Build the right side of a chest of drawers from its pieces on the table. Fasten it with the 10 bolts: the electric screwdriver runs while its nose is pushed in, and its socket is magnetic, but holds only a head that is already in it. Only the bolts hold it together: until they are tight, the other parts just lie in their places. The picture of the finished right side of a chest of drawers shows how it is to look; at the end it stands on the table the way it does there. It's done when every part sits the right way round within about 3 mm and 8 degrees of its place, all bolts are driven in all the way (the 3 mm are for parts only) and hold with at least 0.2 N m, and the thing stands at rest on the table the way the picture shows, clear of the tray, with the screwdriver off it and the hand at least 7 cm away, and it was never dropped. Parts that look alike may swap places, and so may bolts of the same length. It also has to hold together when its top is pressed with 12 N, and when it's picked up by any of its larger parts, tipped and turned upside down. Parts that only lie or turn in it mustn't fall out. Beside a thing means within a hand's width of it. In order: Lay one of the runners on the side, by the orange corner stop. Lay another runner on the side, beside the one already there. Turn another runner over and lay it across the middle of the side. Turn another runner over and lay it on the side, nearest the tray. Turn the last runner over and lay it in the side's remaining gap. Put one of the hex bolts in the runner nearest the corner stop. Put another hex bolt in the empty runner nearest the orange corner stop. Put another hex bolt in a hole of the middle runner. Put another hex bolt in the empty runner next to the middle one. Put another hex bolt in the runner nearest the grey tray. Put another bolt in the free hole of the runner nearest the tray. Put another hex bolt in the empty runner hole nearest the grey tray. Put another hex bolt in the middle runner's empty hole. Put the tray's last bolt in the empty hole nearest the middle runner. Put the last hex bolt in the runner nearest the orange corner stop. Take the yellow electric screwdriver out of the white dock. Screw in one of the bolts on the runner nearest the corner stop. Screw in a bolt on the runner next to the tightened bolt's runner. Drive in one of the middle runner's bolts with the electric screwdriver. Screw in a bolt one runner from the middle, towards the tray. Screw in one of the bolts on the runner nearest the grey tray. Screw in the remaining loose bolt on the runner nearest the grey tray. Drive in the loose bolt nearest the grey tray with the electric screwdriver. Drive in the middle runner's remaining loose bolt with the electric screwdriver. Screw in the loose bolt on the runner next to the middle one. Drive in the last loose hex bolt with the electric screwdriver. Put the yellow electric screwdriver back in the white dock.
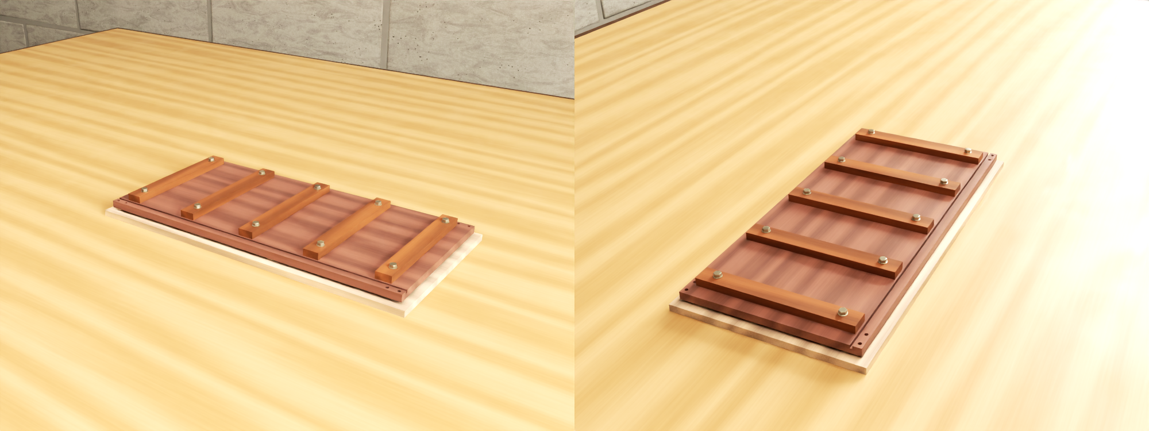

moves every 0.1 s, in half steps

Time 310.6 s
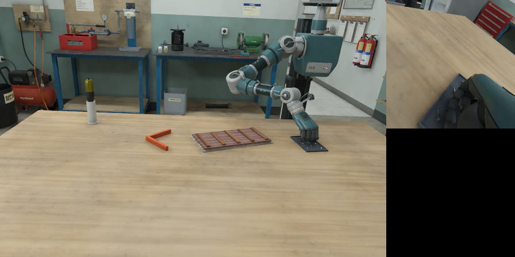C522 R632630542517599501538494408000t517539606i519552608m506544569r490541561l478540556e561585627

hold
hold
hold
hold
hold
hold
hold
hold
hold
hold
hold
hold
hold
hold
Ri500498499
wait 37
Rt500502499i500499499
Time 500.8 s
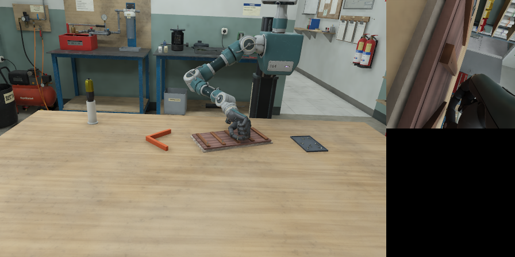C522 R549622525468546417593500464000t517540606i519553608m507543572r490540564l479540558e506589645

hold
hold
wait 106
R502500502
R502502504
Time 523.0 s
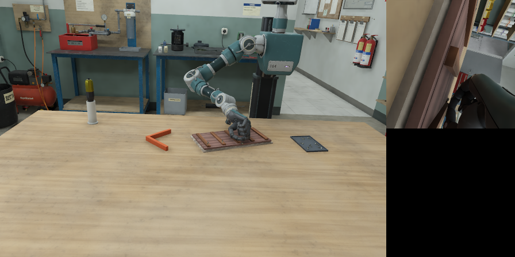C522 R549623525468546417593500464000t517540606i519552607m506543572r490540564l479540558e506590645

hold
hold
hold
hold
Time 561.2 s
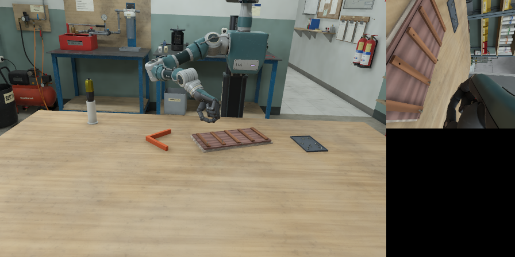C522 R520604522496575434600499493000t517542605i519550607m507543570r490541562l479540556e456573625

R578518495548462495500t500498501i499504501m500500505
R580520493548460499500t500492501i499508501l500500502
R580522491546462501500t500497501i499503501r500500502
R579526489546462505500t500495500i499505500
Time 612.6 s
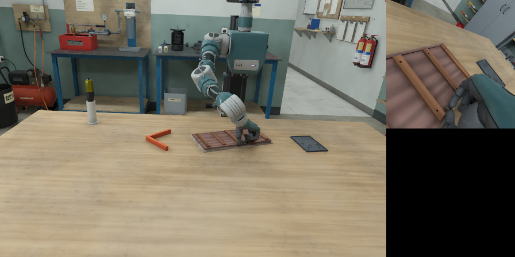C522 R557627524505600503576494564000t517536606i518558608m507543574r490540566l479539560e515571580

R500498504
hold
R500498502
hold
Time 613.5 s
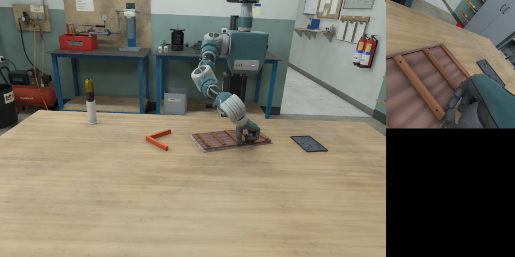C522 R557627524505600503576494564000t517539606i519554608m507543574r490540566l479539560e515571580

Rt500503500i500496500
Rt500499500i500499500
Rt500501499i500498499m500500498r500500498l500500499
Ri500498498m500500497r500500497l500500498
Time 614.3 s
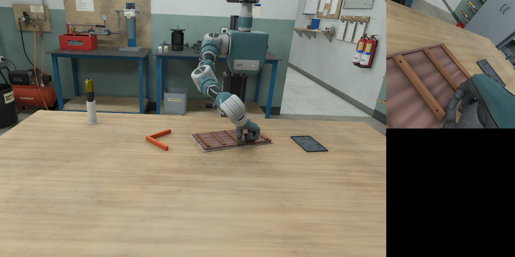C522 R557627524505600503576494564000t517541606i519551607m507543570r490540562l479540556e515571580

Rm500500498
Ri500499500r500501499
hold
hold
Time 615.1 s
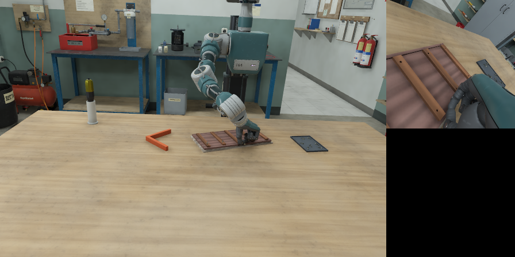C522 R557627524505600503576494564000t517540606i519551607m507543568r490542561l479540555e515571580

Rt500502499
Rt501502499
hold
hold
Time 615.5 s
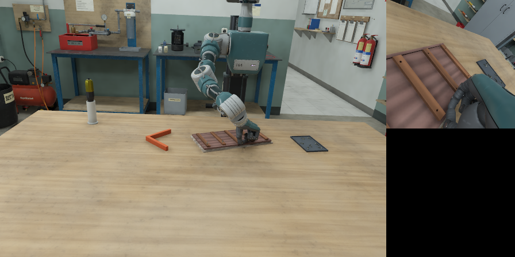C522 R557627524505600503576494564000t517541606i519551607m507543568r490542561l479540555e515571580

hold
Ri500499499
hold
hold
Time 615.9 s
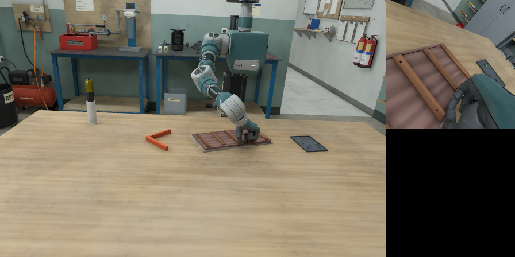C522 R557627524505600503576494564000t518541606i519551607m507543568r490542561l479540555e515571580

hold
hold
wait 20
R502496504t500501500i500499500
R502494504
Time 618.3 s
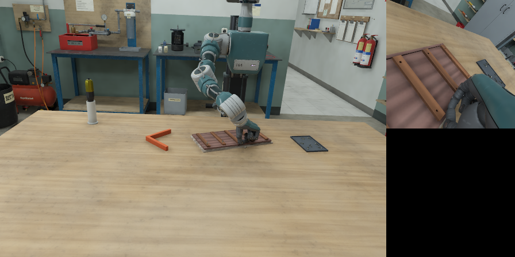C522 R557626524505600503576494564000t518541606i519551607m507543568r490542561l479540555e515571580

R500490504m500500501r500499501l500500501
R500486504
R502484502m500500502r500499502
R504482502l500499501
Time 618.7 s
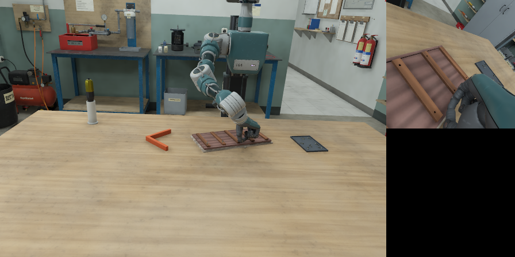C522 R557624524505600503576494564000t517541606i519551607m507543570r490540562l479540556e514571580

R504484502r500500501
Rm500500501
Rl500500501
Rr500500501
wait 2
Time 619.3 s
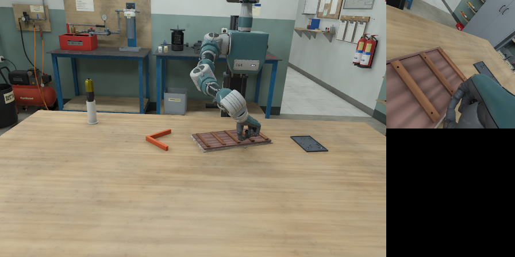C522 R557622524505600503576494564000t517541606i519551607m506543571r490540564l479539557e514570580

hold
hold
Rm499500501
hold
Rm500500501
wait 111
R500492504
R502472504
R502454504
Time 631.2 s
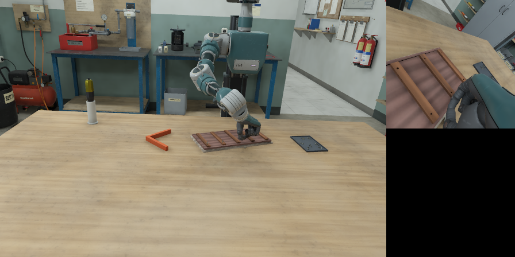C522 R557621524505600503576494564000t517541606i519551607m507543572r490540564l479539557e513570580

R502448504
R500458504
R502476502
hold
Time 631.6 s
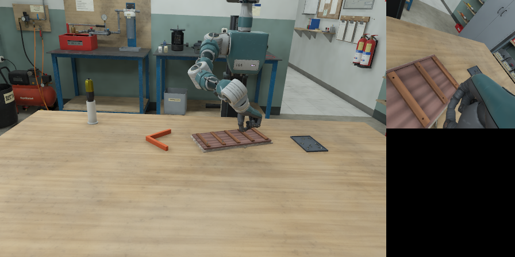C522 R557612524505600503576494564000t517541606i519551607m507543572r490540564l479539557e511568579

R502498502
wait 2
Ri500499501
Rt500501497i499500507
Rt501505487i498500514m500500501r500500501
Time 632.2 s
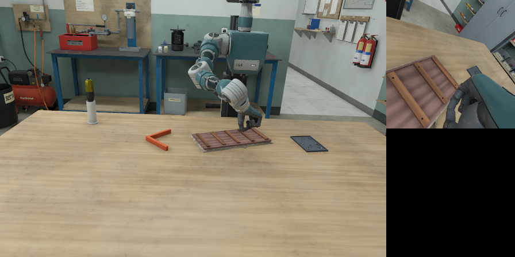C522 R557612524505600503576494564000t517540606i519550609m507543572r490540564l479539557e511567579

Rt502505480i498501516m500500502l500500501
Rt502503480i499496509r500500502l500500502
Rt501500487l499499502
Rt501500493
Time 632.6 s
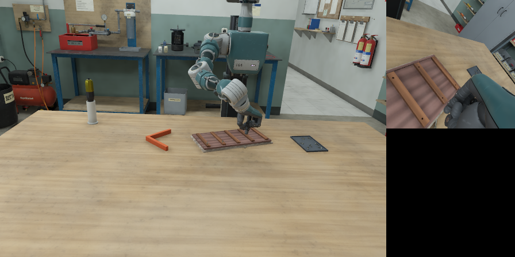C522 R557612524505600503576494564000t519545586i517551625m507543573r490540565l479539559e511567579

Rt502500497
Rt501500498
hold
Rt500500498
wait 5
R502496504500506500500
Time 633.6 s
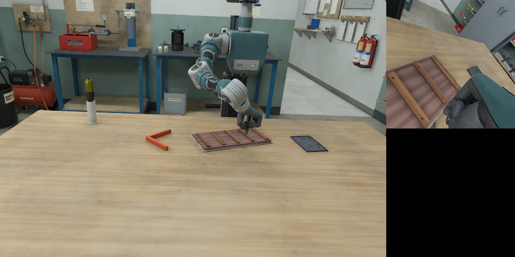C522 R557612524505600503576494564000t521544580i517548625m507543574r490540566l478538559e511567579

R500488504500516500500
R498484504502530498500
R498486502502546498500
R500492502502556498500e442524528
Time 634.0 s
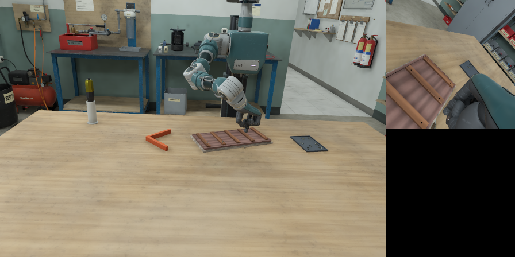C522 R557610524506600503587493548000t521544580i517548625m507543574r490540566l478538559e505570582

R502496502500560498500
R502498500500560496500
R500500500500560496500
R500502500500560496500
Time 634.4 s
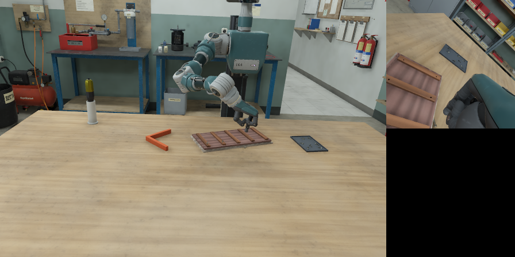C522 R557610524508600501599492514000t521544580i517548625m507543574r490540566l478538559e493576589

R500502500500560496500
R500502500500560496500
R502504500498562496500
R502506502498562496500e462512535
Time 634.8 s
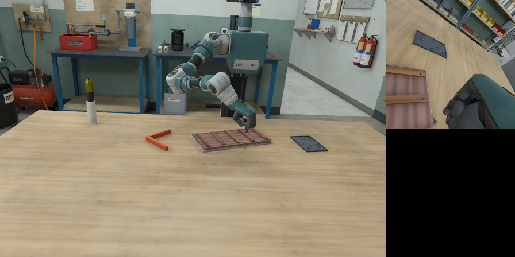C522 R557611523510599496594489467000t521544580i517548625m507543574r490540566l478538559e484580597

R502506502498560496500
R502506502498560496500
R502508502498560496500
R502508500498562498500
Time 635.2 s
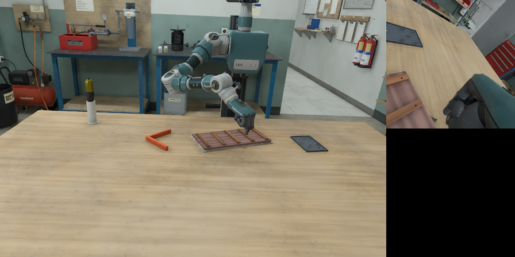C522 R557612523510599491576487436000t521544580i517548625m507543574r490540566l478538559e479583602

R504508500498562498500
R504508500496562498500
R502510502496560498500
R502510502496560500500
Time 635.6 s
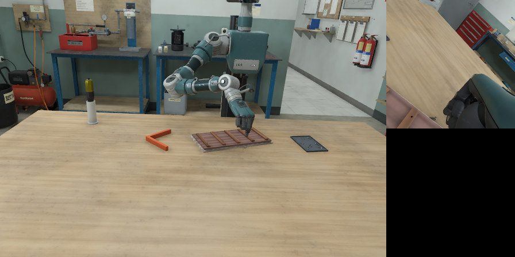C522 R557614522506599485538484409000t521544580i517548625m507543574r490540566l478538559e482589604

R504512502498562500500
R504512500498562500500
R504516500496562500500
R504516500496560502500
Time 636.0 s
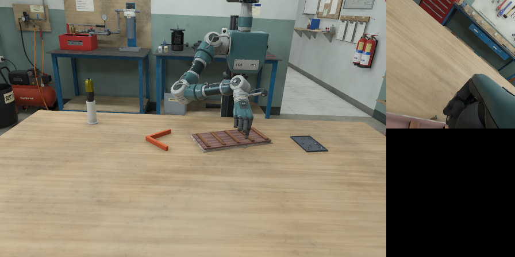C522 R557616522501598482502482402000t521544580i517548625m507543574r490540566l478538559e492596603

R504520502498560502500e563522484
R502522502498552502500
R502524502498540504500
R502522502500524502500
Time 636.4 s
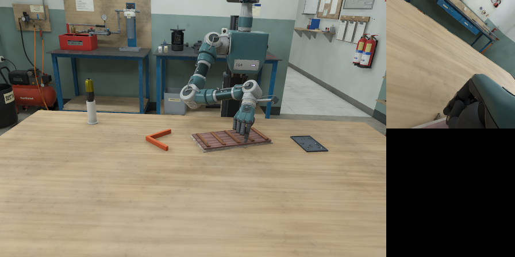C522 R557620522494598480465479409000t521544580i517548625m507543574r490540566l478538559e503600601

R502512502500512502500
hold
hold
hold
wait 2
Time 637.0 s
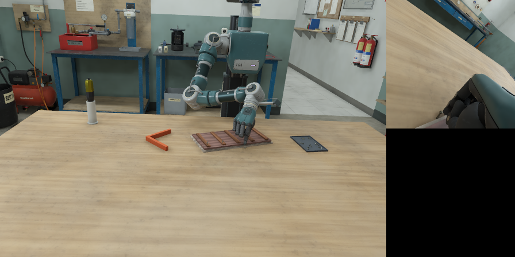C522 R557622522491598481458479412000t521544580i517548625m507543574r490540566l478538559e506600601

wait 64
R500500500
R500504500
R500506500
R502508502
hold
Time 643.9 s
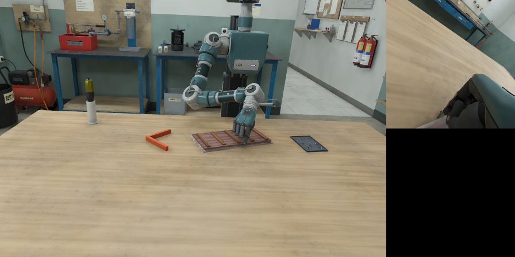C522 R557623521491598481458479412000t521544580i517548625m507543574r490540566l478538559e505601601

R502502502
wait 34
R502502504
R502504504
R502504504
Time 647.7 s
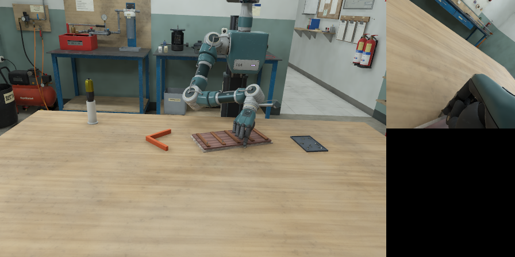C522 R557624522491598481458479412000t521544580i517548625m507543574r490540566l478538559e506601601

hold
R500502502
R502502500
hold
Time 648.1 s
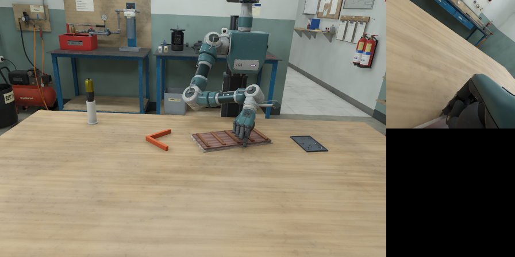C522 R557625522491598481458479412000t521544580i517548625m507543574r490540566l478538559e505601602

hold
R502504500
hold
R504504500
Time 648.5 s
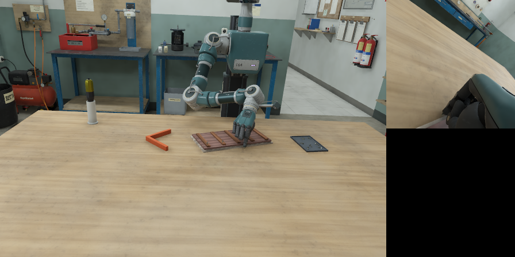C522 R557625521491598481458479412000t521544580i517548625m507543574r490540566l478538559e506601602

hold
R504506500
hold
hold
